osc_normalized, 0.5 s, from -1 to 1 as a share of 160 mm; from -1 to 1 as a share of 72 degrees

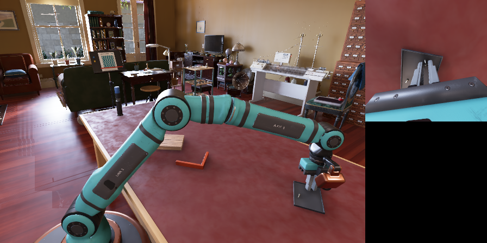R 423 -841 16, 0 0 -100, 38 -92 0, 12. Base. Camera -397 -642 578, 85 36 -38, 39 -92 0

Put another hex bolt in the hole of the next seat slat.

[-0.018, -0.023, 0.095, -0.005, 0.014, 0.079, 0.68, 0.000, 0.000, 0.000]
